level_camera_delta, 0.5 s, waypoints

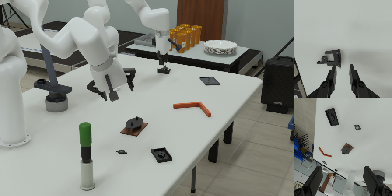R -90 541 1400, 30 83 48, -93 36 -4, 89. L 101 697 2298, 6 99 14, -41 15 -90, 31. Camera 786, 1 37 93, 100 -2 0

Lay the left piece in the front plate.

R502506496522539520500 L499502506501497500500
